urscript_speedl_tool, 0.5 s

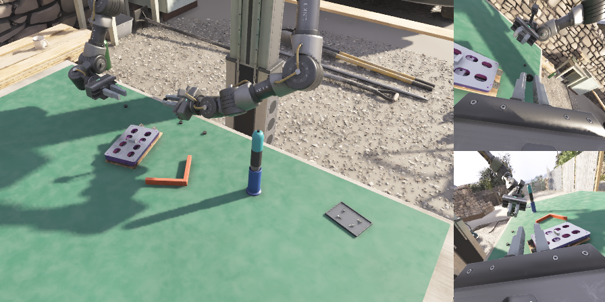R -367 788 1289, 82 0 -57, -57 0 -82, 20. L -193 786 1252, -79 24 56, 43 -42 80, 15. Base. Camera 926, 1 63 78, 100 -2 0

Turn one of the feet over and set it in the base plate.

speedl(in_tool([0.000, 0.000, 0.000, 0.00, 0.00, 0.00]), a=5) # right
rq_move(208) # right
speedl(in_tool([0.067, -0.093, 0.143, -0.09, 0.40, 0.74]), a=5) # left
rq_move(228) # left
set_base([0.000, 0.000, 0.000])
